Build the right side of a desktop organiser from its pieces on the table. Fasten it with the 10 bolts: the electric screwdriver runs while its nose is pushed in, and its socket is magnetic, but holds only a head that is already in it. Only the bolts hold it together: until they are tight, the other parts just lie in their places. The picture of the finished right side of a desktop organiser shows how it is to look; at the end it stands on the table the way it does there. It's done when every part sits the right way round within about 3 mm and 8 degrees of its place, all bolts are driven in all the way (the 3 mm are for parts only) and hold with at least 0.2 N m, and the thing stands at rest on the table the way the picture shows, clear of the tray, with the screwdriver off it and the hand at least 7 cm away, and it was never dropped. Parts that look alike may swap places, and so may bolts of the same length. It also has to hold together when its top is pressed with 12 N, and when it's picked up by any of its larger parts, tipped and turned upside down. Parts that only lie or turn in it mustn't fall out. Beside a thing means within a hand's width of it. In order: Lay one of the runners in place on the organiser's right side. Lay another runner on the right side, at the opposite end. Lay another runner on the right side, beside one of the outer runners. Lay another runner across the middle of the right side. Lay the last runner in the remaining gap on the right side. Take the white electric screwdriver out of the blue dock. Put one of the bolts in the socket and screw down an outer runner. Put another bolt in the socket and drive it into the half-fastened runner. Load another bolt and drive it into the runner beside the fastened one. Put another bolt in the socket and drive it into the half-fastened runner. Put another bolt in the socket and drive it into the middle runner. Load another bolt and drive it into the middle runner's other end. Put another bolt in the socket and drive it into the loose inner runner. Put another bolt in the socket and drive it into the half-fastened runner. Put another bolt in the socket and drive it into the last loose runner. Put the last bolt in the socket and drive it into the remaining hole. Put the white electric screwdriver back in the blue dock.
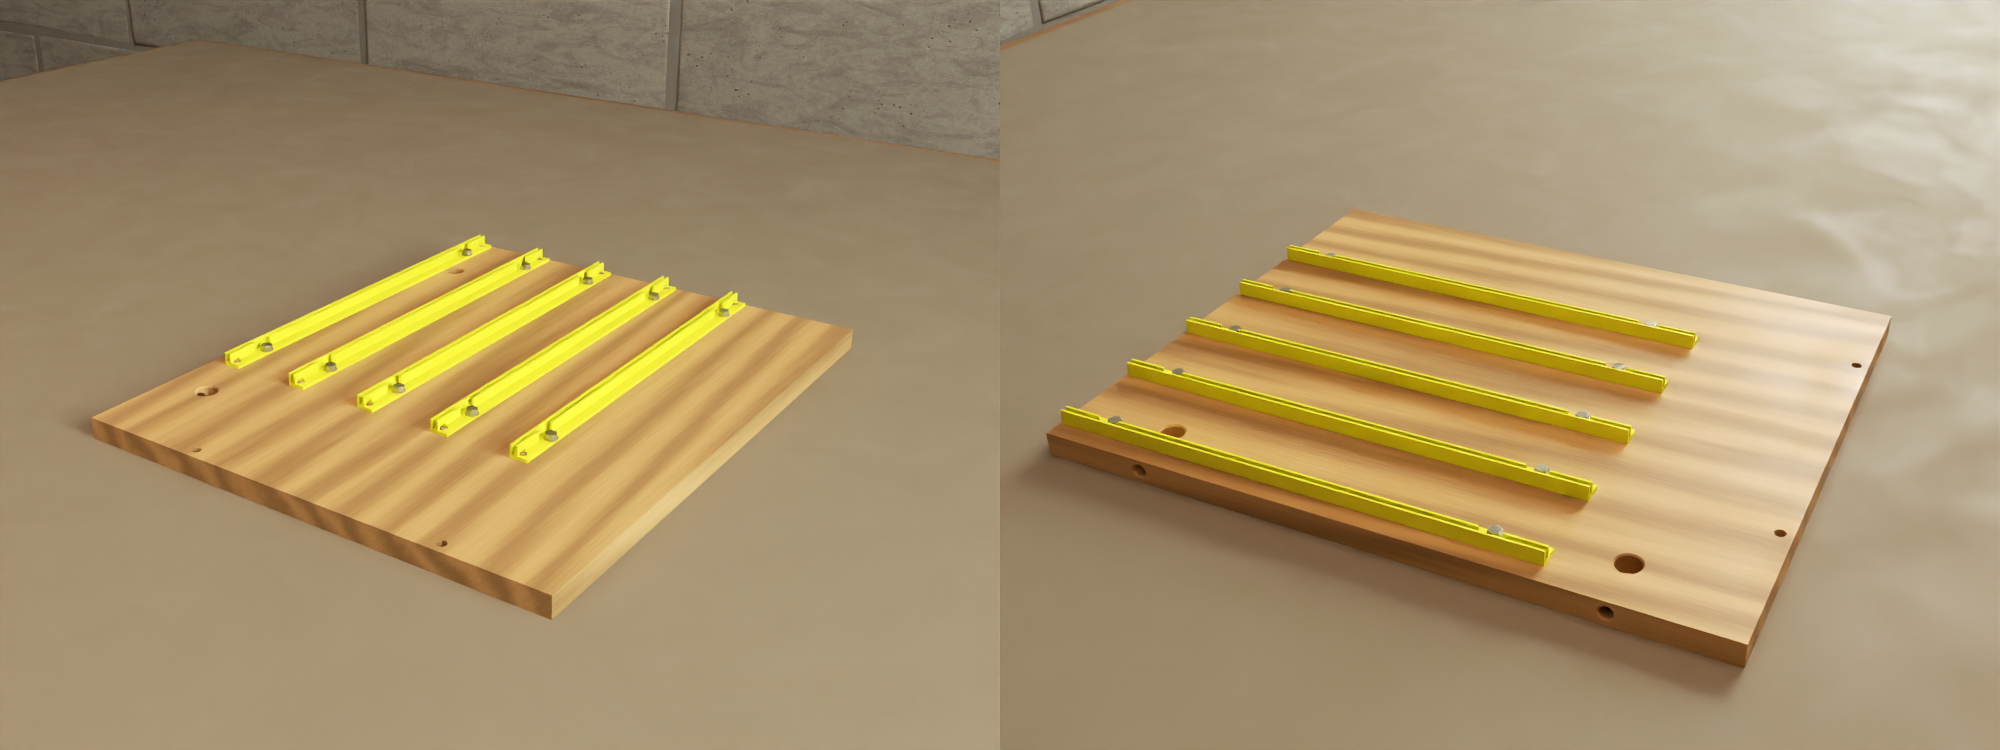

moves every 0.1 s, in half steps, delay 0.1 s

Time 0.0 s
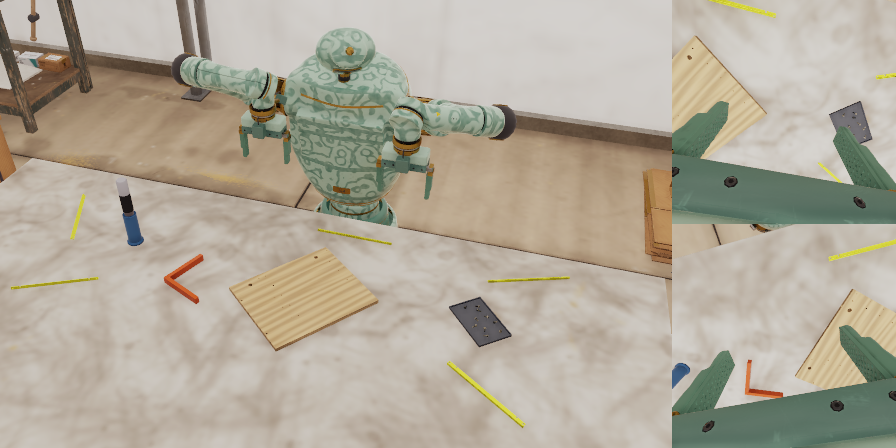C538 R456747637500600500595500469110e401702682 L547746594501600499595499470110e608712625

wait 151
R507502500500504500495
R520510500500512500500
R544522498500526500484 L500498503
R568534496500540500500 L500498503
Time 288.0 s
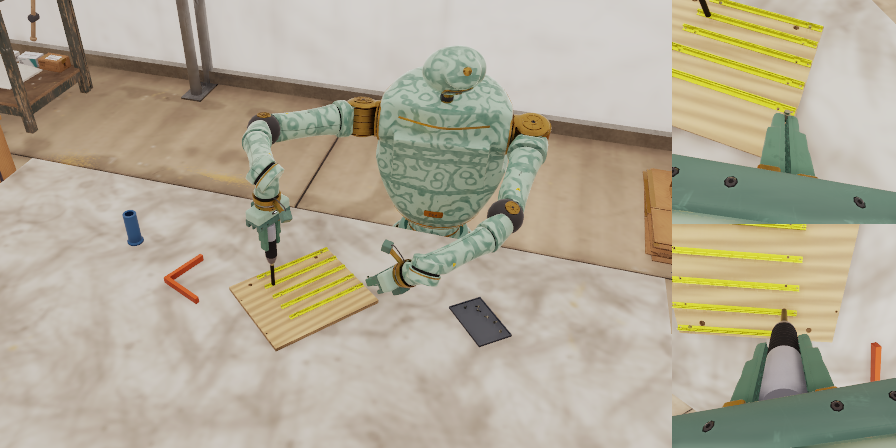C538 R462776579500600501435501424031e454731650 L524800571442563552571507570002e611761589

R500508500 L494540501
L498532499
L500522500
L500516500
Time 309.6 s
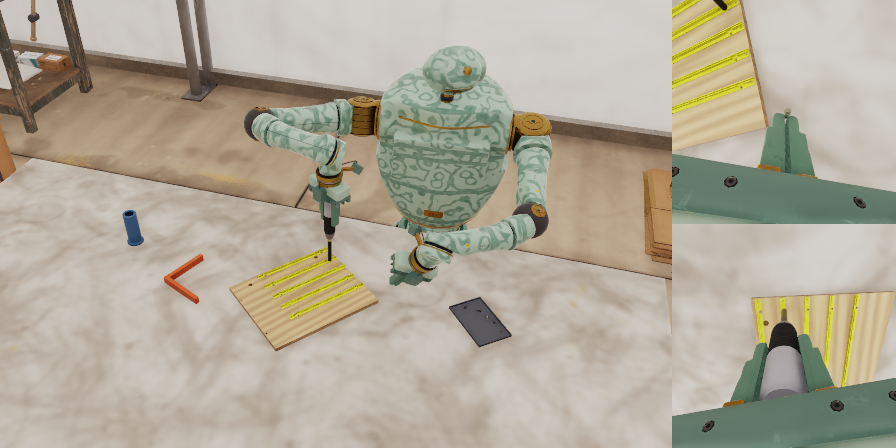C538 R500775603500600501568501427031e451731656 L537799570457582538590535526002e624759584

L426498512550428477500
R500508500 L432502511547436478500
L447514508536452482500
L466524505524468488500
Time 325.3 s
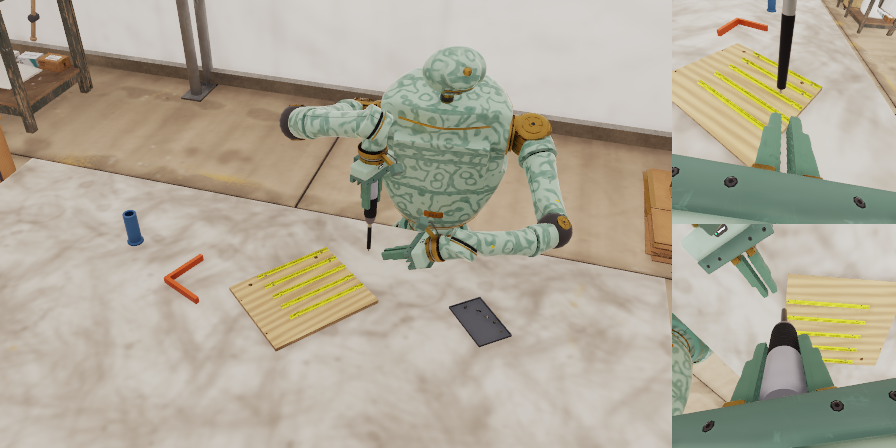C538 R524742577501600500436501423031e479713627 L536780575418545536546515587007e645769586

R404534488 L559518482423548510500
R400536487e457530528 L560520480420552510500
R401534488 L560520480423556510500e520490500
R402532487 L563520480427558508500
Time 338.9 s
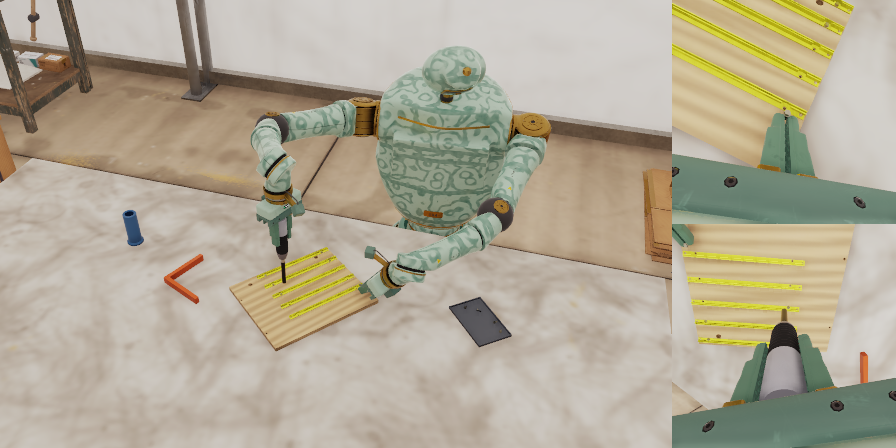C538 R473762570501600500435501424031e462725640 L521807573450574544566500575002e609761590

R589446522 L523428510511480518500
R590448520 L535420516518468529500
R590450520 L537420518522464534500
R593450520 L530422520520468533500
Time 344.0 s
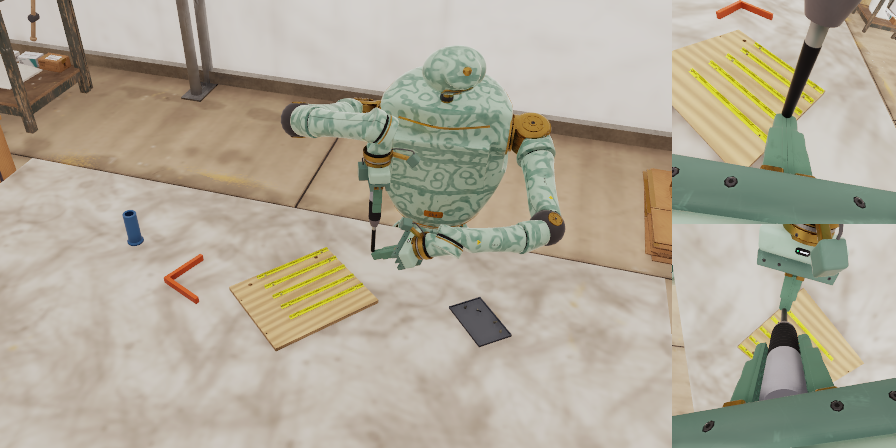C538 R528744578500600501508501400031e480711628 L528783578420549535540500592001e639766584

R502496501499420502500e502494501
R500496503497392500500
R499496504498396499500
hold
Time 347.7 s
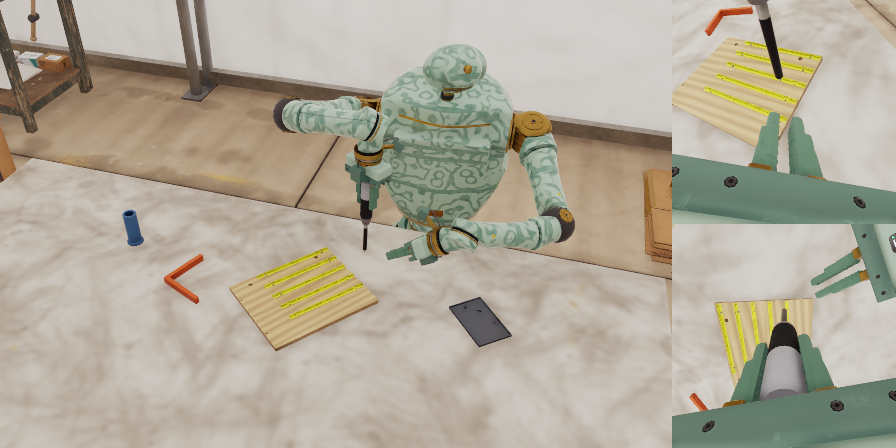C538 R521747583500600500568500427031e474710632 L539781574425558533561539569011e645764584

R438560546501500498500 L536516492426560509500
R439558544 L539514492428562509500
R452554537 L539514492430564507500
R468550526 L538514493432566507500
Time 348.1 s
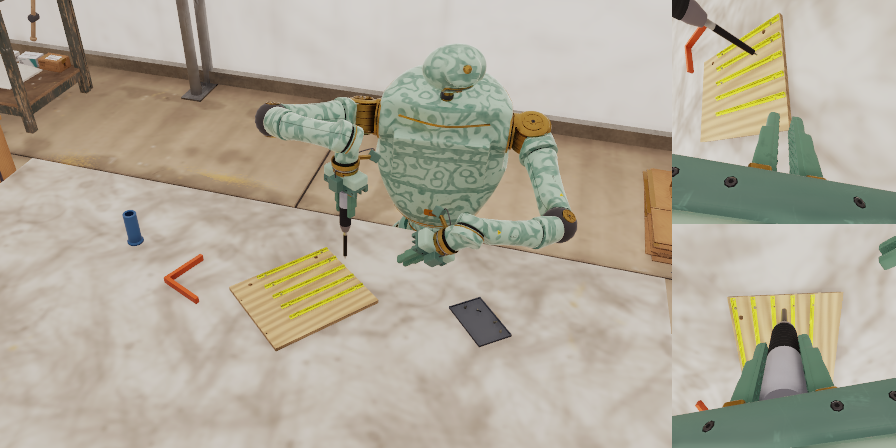C538 R508762592501600500569500427031e459721645 L548785572436571528574567500011e647764585

R485538514 L538514493435568506500
R494526505 L539514492436570505500
R500512503 L538514493438574503500
L538512493440576503500
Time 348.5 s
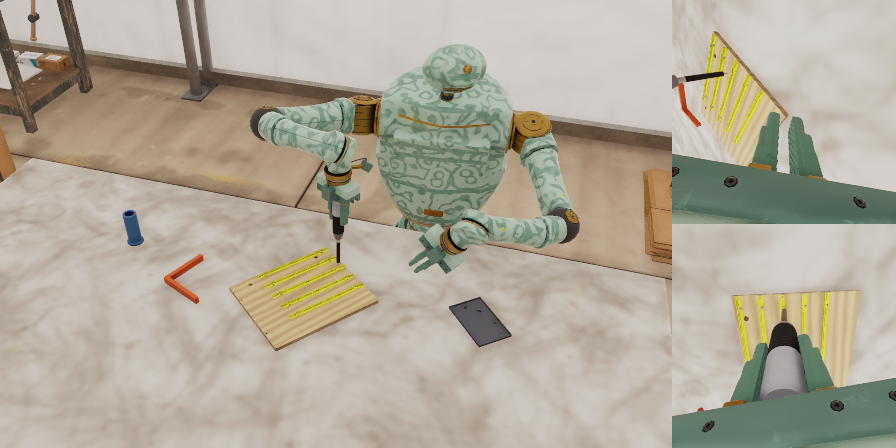C538 R505768594501600501569500427031e457725647 L556788569446581523555555437011e649765585

L538512493444578501500e502508497
L539514492448578499500
L537514490451580498500
L539510492451582498500
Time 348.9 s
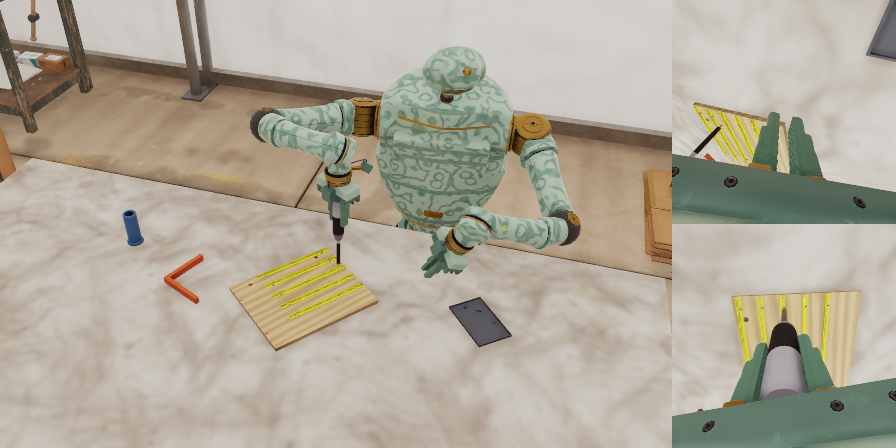C538 R505768594501600501569500427031e457726647 L563791567457589518507523403011e649766585

R500496503 L539512494455584496500
L540512493459586494500
L539512492462588494500e499510504
L539512492465588494500
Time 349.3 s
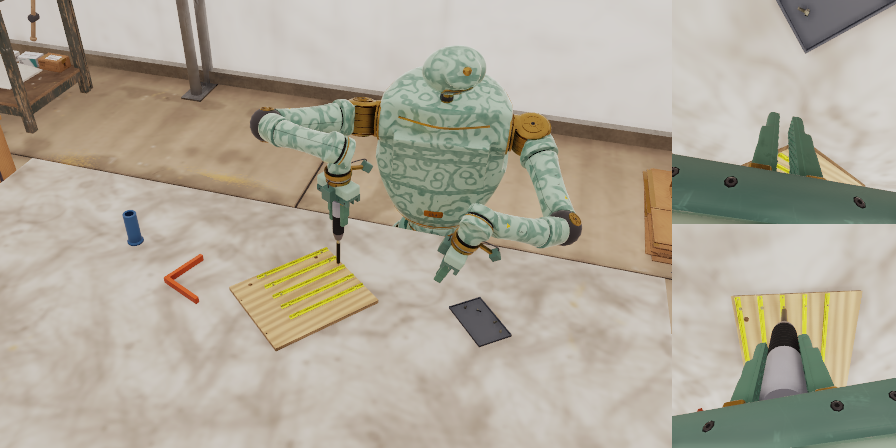C538 R505768594501600501569500427031e457725647 L571793565468594513455497411011e650767585

L538512493467588490500
L539512492470590490500
L539510492473590490500e499510504
L539510492477590488500
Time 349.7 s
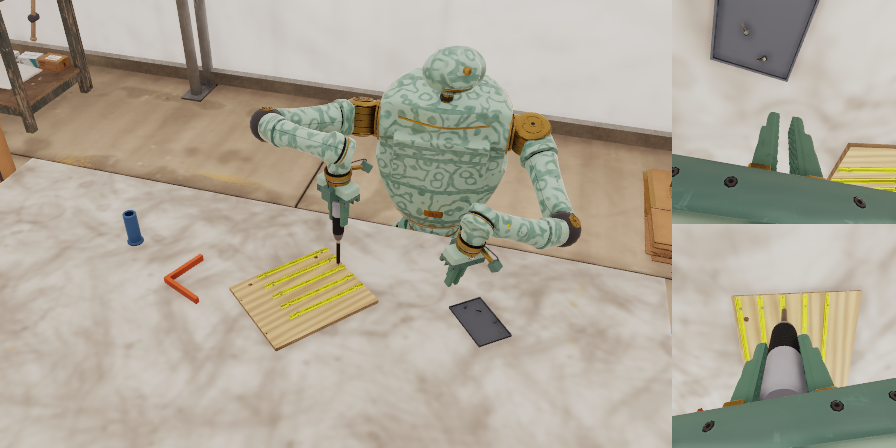C538 R505768594501600501569500427031e457725647 L580796563482598507407486467011e650770586

L538510493481592486500e510492497
L539512492484592485500e519480494
L535520494488580486500e520484497
L529528494491566488500
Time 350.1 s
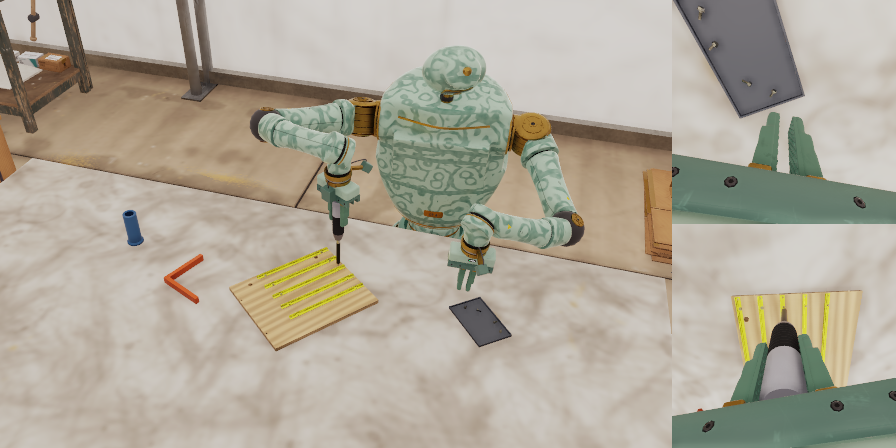C538 R505768594501600501569500427031e457725647 L587799561496600501405496531011e653767586

L517534498493542492500
L507534500498518496500
L502522501
L500508500500500500500
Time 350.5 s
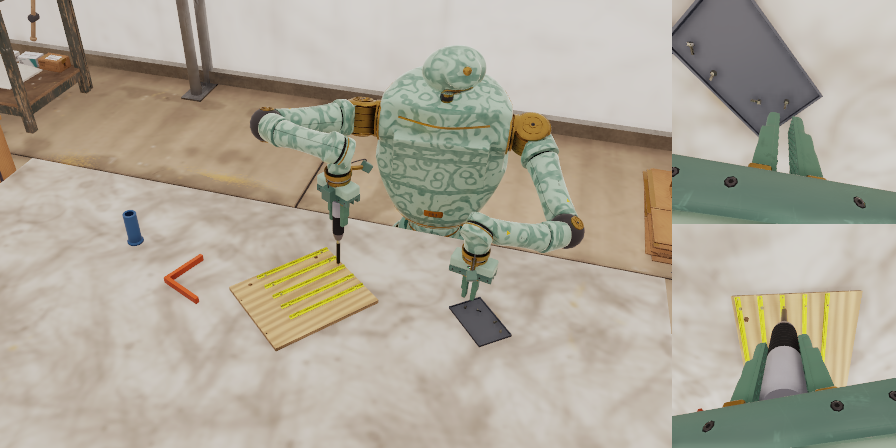C538 R505768594501600501569500427031e457725647 L589806561500600500413500549011e653772588

hold
hold
hold
hold
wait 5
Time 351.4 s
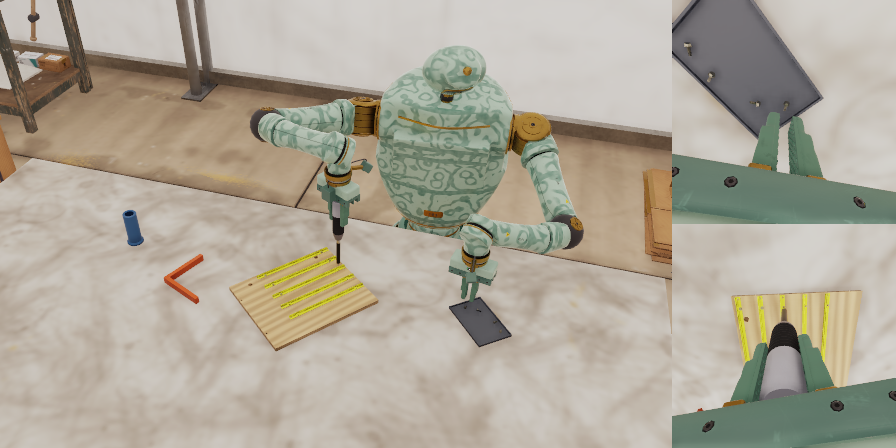C538 R505768594501600501569500427031e457725647 L589806561500600500413500548011e653772588

hold
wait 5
R500504503 L500504497
R500512503 L496510492
R500516503 L492518487500502500500
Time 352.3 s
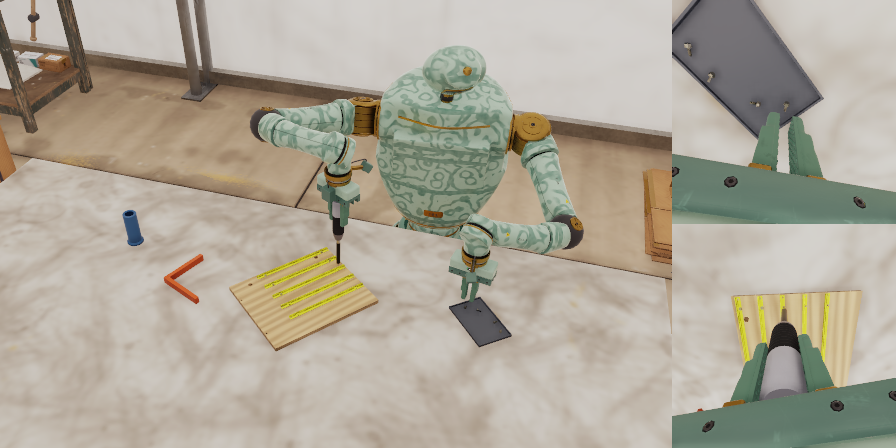C538 R505769594501600501569500427031e457726647 L589806560500600500413500548011e653773588

R500512503 L489522484
R500508503 L492520487497502500500
R500506503 L496518492
L498514499
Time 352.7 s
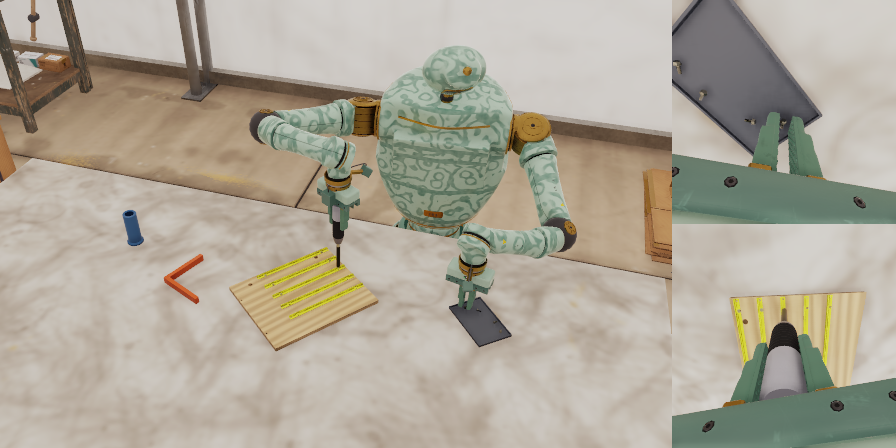C538 R505772594501600501568500427031e456728647 L587811557500600499413500550011e649777590

R502502501 L499510502
L500506500
R500500500
hold
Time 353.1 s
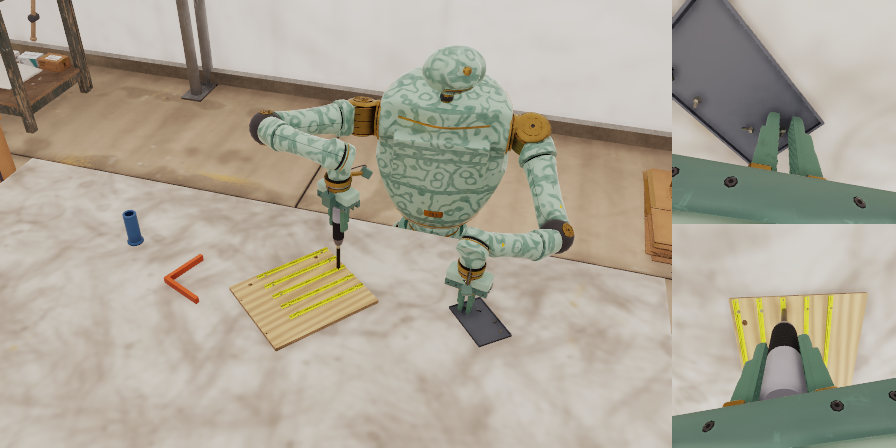C538 R505773594501600501569500427031e456728647 L587813557500600499413500550011e649778590

hold
R502498501 L502502501500500500489
hold
L502500501
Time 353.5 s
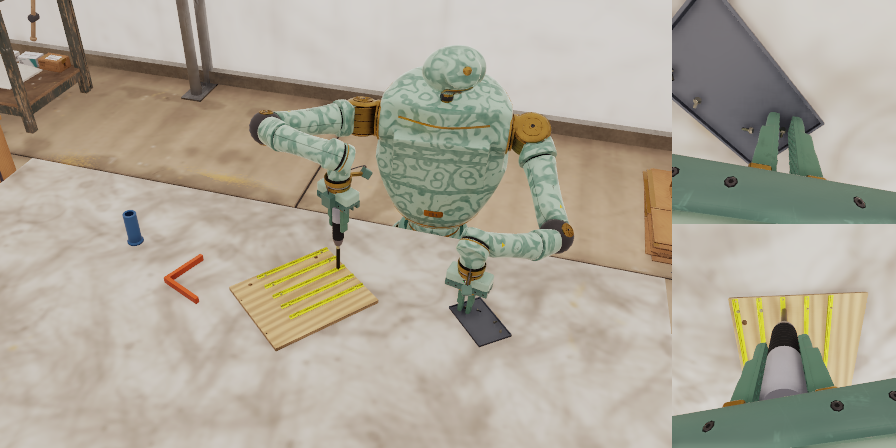C538 R505773594501600501569500427031e456728647 L587813557499600499413500550006e649778590

hold
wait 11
R502500501
hold
R499502502
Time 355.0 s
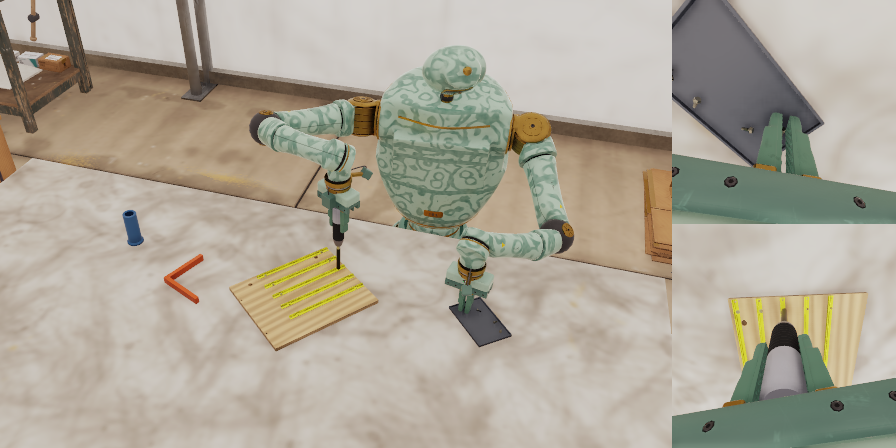C538 R505774594501600501569500427031e456728647 L587813557500600499413500550006e649778590

R499502502
hold
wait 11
R502502501
R502504501 L500492500
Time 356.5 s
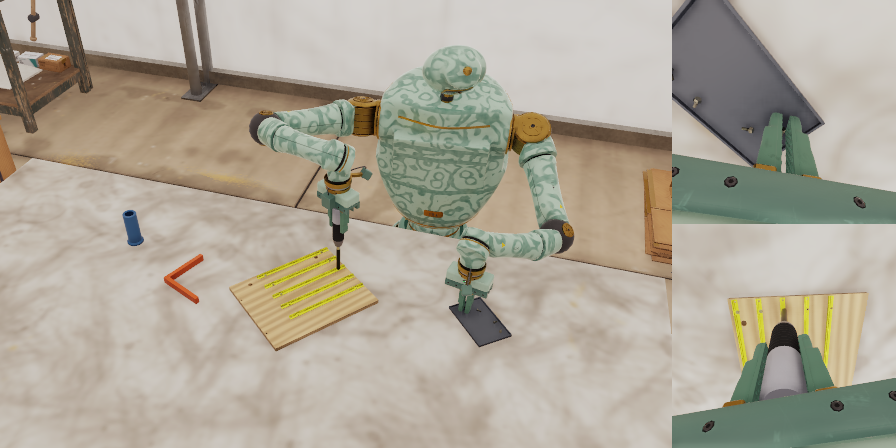C538 R505774594501600501569500427031e456729647 L587813557500600499413500550006e649778590

R502506501 L501484498500496500500
R499506502 L504484491500474500500
R499508502 L508490483500452500500
L510496480500444500500
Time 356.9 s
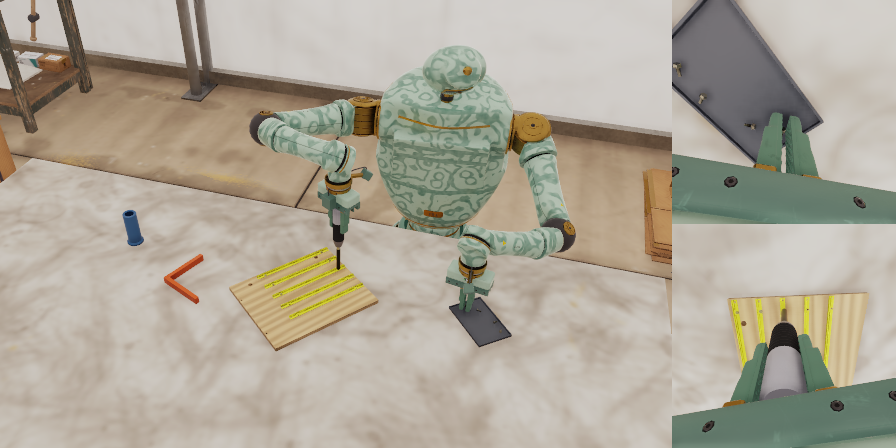C538 R505775594500600500569500427031e456729647 L587811556500600499410500543006e649776589

L509502482500446500500
R500506500 L505508486500466500500
L502512494500486500500
L500510500
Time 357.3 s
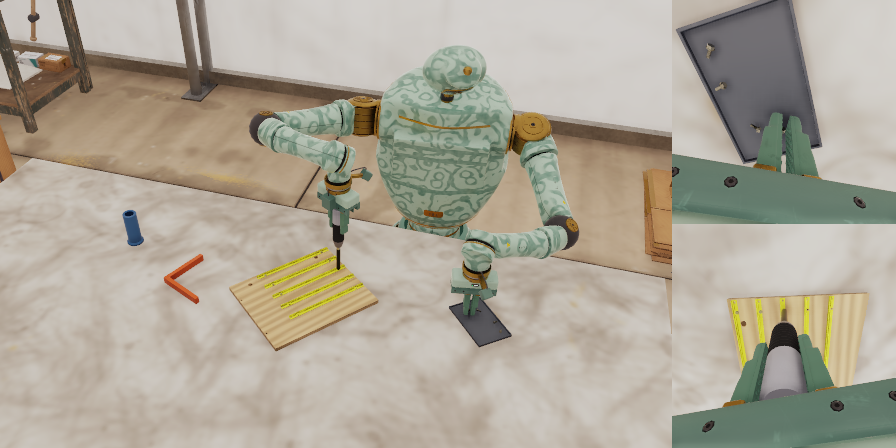C538 R505775594501600501569500427031e456729647 L589812552500600499400500509006e650774588

L502506501498500499515
R502506501 L500502500498500499506
hold
hold
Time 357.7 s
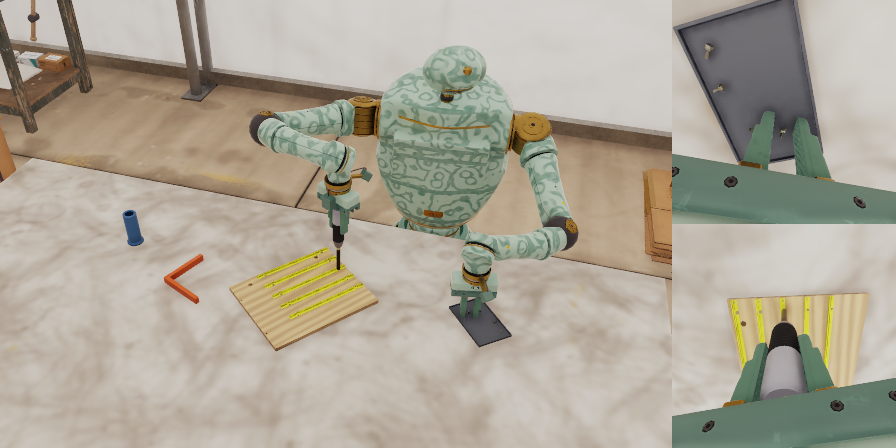C538 R505775594501600501569500427031e456729647 L589813552500600499400500508017e650774588

R499506502
hold
hold
hold
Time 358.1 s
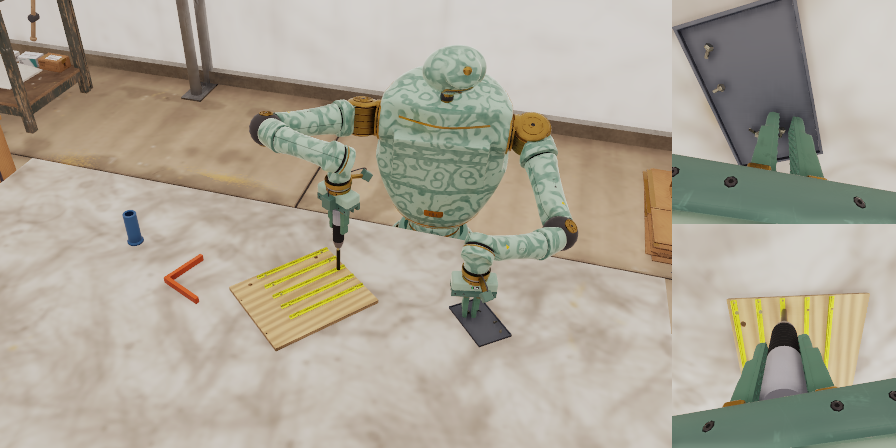C538 R505775594501600500569500427031e456729647 L589813552500600499400500508012e650774588

R500506500
L500496500
L500490503500500500503
R500508503 L501478508
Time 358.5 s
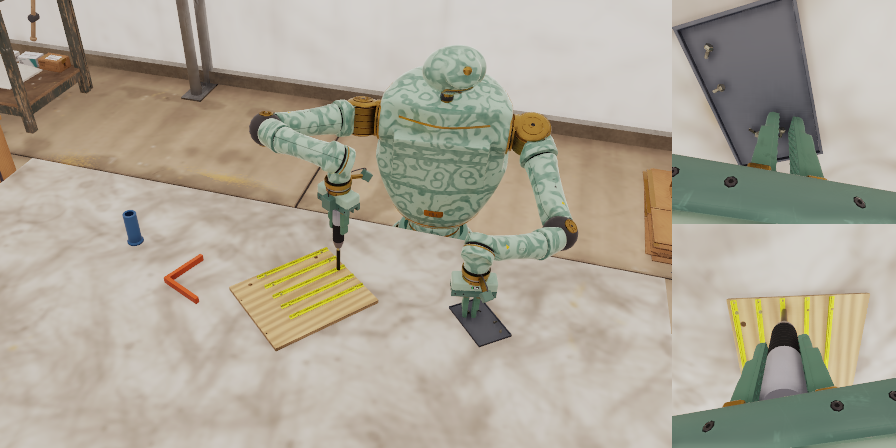C538 R505775594501600501569500427031e456729647 L589813552500600499400500508012e650774588

L502470514500500500494
L502470521
R500506500 L501474526
L501484518
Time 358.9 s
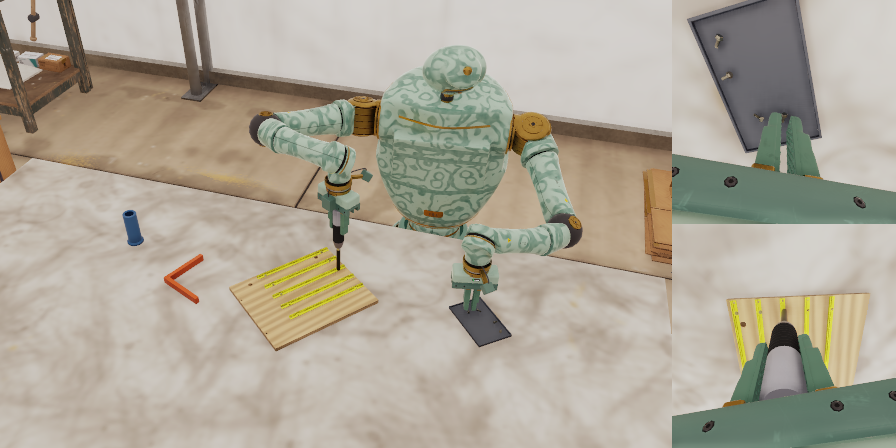C538 R505776594501600500569500427031e456729647 L590807556500600498400500508008e653770587

hold
hold
hold
hold
